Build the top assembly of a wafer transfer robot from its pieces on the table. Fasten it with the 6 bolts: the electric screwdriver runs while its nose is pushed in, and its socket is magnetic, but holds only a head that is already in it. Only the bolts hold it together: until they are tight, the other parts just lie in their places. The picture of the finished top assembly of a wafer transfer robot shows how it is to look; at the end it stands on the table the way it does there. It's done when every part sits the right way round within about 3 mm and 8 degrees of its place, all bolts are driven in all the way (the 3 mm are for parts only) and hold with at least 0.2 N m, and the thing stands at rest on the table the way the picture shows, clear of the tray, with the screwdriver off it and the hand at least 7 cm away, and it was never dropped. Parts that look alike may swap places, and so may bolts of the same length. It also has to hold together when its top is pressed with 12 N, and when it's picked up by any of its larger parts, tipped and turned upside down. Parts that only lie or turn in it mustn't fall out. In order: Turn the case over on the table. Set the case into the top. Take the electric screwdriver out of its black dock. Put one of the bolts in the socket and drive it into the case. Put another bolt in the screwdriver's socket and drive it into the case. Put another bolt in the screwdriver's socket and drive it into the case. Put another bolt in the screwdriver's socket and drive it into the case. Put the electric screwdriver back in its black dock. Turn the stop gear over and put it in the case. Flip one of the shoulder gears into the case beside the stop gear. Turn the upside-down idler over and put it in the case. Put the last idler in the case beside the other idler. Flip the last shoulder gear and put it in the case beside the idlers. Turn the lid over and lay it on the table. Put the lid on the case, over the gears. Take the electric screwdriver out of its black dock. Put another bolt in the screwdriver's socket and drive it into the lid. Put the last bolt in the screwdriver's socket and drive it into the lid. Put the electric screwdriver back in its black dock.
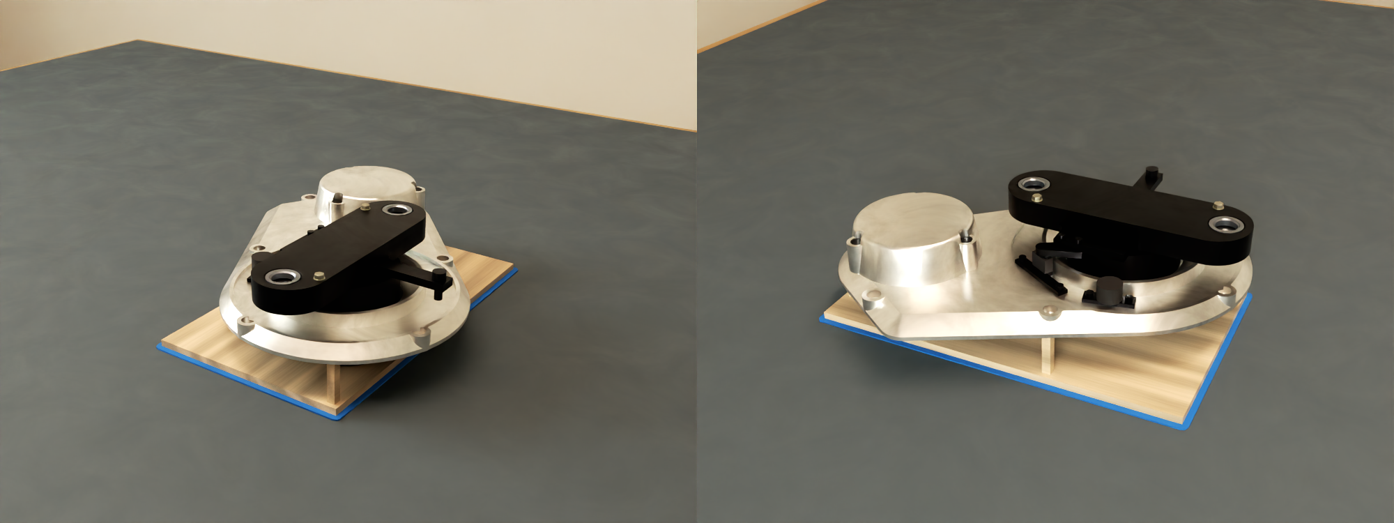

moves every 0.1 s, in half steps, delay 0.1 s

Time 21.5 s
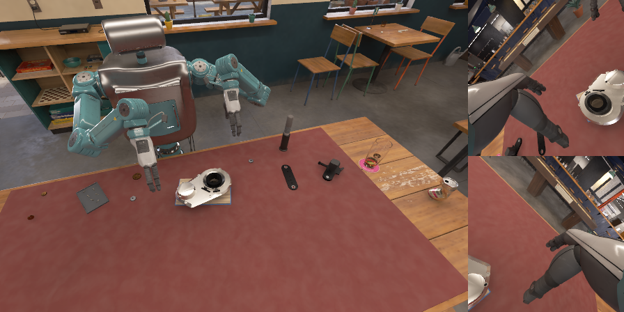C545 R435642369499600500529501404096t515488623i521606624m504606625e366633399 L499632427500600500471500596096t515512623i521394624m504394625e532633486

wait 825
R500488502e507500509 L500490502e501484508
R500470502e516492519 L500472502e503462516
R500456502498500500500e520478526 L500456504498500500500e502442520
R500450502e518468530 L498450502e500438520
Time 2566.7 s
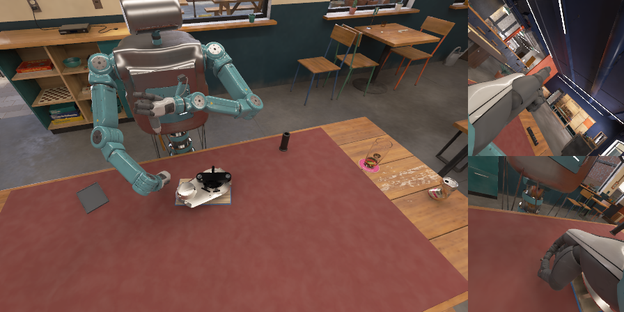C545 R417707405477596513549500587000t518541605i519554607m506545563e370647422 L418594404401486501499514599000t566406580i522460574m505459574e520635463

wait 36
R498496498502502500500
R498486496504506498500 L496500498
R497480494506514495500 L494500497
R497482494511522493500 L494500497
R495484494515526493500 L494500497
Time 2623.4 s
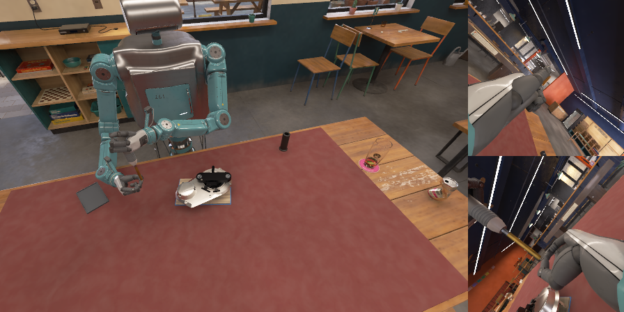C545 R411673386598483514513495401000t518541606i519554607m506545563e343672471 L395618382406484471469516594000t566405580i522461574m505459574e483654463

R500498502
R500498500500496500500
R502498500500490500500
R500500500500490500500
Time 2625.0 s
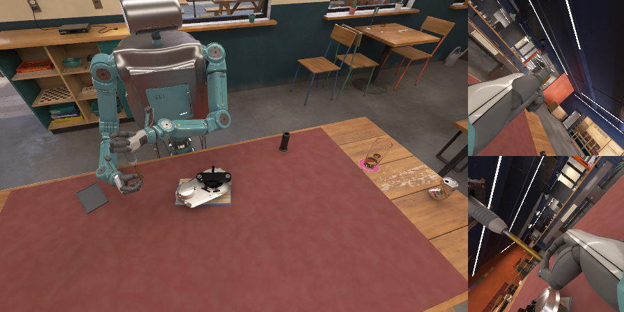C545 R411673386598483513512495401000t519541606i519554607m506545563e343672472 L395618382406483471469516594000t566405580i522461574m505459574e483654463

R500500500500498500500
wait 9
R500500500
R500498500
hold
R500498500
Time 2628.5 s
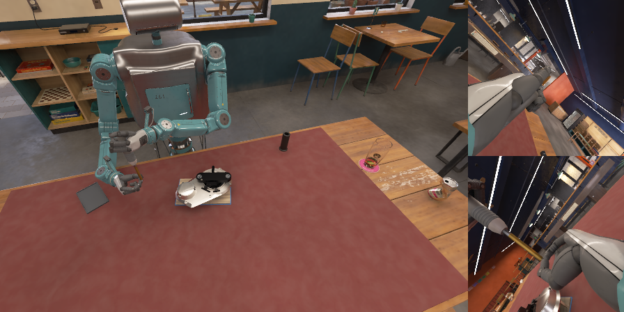C545 R411672386598483514513495401000t519541606i519554607m506545563e343672471 L395617382406484471469516594000t566405580i522461574m505459574e483654463

R500500498500472500500
R500498498500476500500
R500498500500486502500
R500498500500498502500
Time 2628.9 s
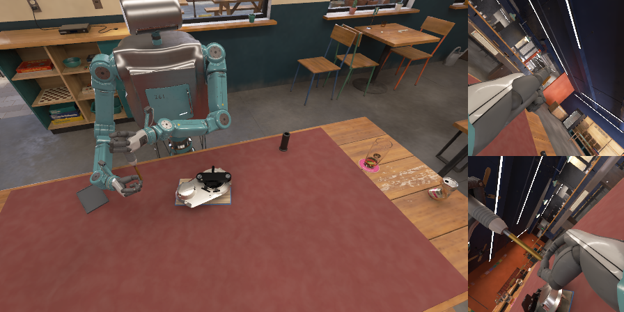C545 R411672386594483530530495405000t519541606i519554607m506545563e341670463 L395618382406484471469516594000t566405580i522461574m505459574e483654463

R500500502500512500500
R500500502500522500500e501508538
R500500502500530500500
R500500502500536500500
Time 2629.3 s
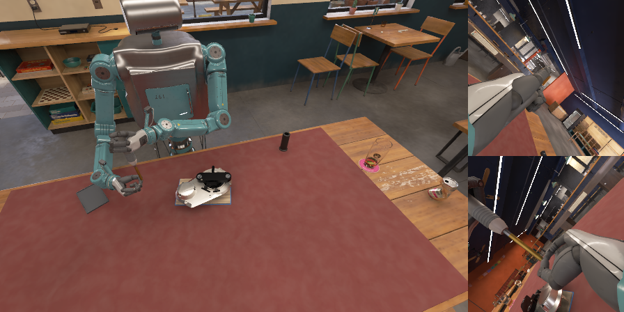C545 R411672386596484525524496403000t519541606i519554607m506545563e341670466 L395618382406484471469516594000t566405580i522461574m505459574e483654463

R502500502500536500500
R502500504500534500500
R500500504500524500500
R498500502500514500500
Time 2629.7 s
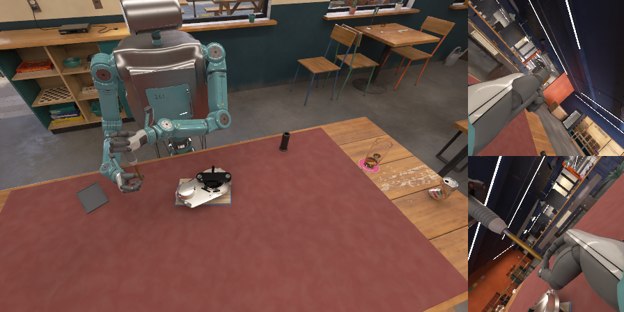C545 R412672386599484500499496400000t519541606i519554607m506545563e346673478 L395618382406484471469516594000t566405580i522461574m505459574e483654463

R498500500500500500500 Li500499494
R498500498500488500500
R500500498500478498500
R500500498500470498500
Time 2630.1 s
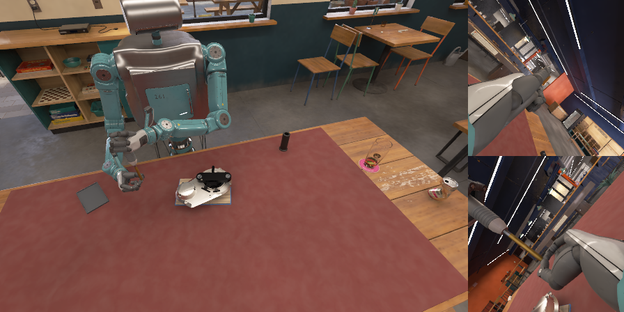C545 R411672386599484498497496400000t519541606i519554607m506545563e346673479 L395617382406484471469516594000t566405580i521461574m505459574e483654463

R500500498500474500500
hold
hold
hold
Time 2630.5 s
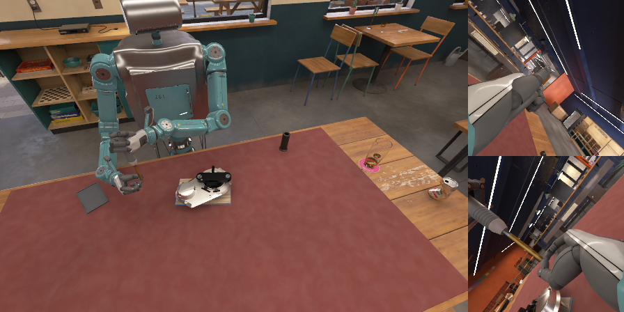C545 R411672386598483514513496401000t519541606i519554607m506545563e343672472 L395618382406484471469516594000t566405580i521461574m505459574e483654463

hold
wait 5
R498502500
R498506500
R500508500
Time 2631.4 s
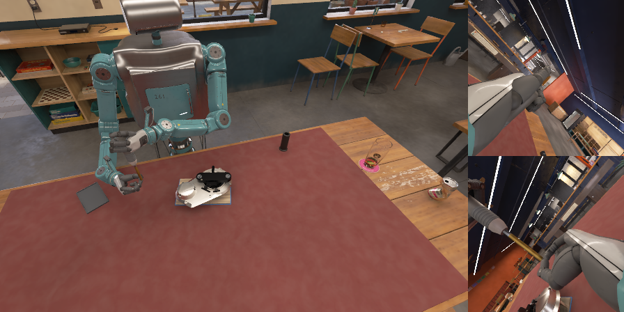C545 R411672386598483514513496401000t519541606i519554607m506545563e343672472 L395618382406483471469516594000t566405580i521461574m505459574e483654463

R500508500
L500498500
hold
hold
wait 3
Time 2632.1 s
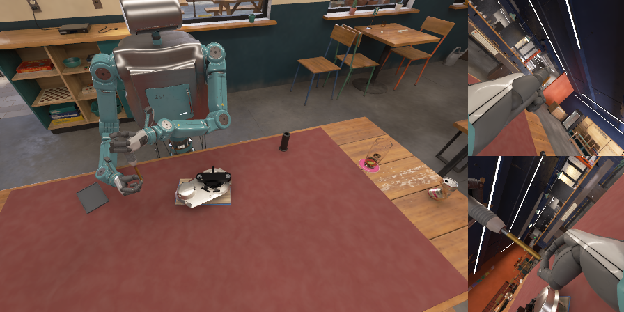C545 R411674386598483513513496401000t519541606i519554607m506545563e343672471 L395618382406483471469516594000t566405580i521461574m505459574e483654463

hold
hold
hold
hold
hold
hold
hold
hold
hold
hold
hold
hold
hold
hold
Rt499505497
hold
hold
hold
hold
hold
Rt501505497
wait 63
Rt501505497
hold
hold
hold
hold
hold
hold
hold
hold
hold
hold
hold
hold
hold
Rt502505497
hold
hold
Rt501505497
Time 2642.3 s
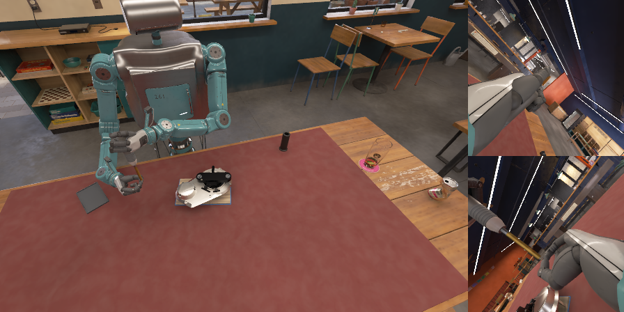C545 R411674386598483513513496401000t519541606i519554607m506545563e343672471 L395617382406483471469516594000t566405580i521461574m505459574e483654463

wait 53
Rt500505497
hold
hold
hold
hold
hold
hold
hold
hold
hold
hold
hold
hold
hold
hold
hold
hold
hold
hold
hold
hold
hold
hold
hold
hold
hold
hold
hold
hold
hold
hold
hold
Rt501504498
Rt500502499i500498499
Rt500499500i500501500
hold
Rt500498500i500502500
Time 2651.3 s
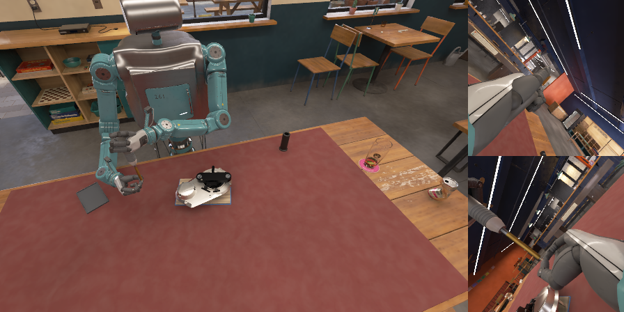C545 R411674386598483513513496401000t518541606i519554607m506545563e343672471 L395618382406483471469516594000t566405580i521461574m505459574e483654463

Rt500495500i500504500m500499502
Rt500493500i499506500m500499505 Li501499494
Rt499494500m500498507
Rm500499507
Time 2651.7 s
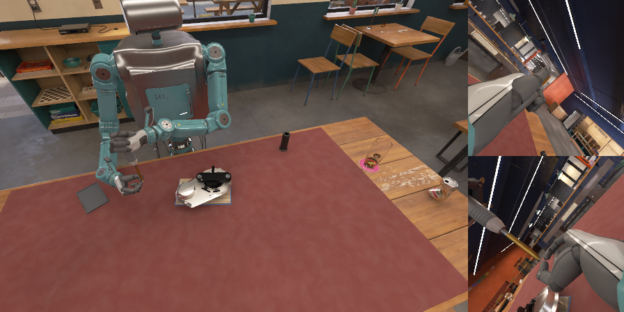C545 R411674386598483513513496401001t518535606i519559607m506544566e343672471 L395618382406484471469516594000t566405580i522461574m505459574e483654463

Rm500500506
R500502500m500501504 Lm501499494
R504506500498498502500m500500502 L510500503
R510512501497498506500m500500502e495498492 L525502508500498498500e528502506
